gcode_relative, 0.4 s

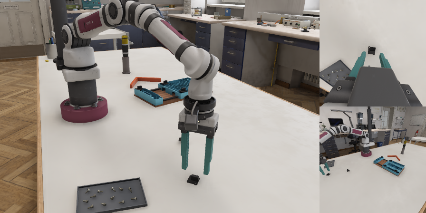R 185 -520 803, 0 0 -100, 70 -71 0, 42. Camera -106 -1009 1186, 35 86 -38, 93 -38 0

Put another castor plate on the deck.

G91 G1 X-0.3 Y0.7 Z-11.6 A0.0 B0.0 C0.0 S39.0
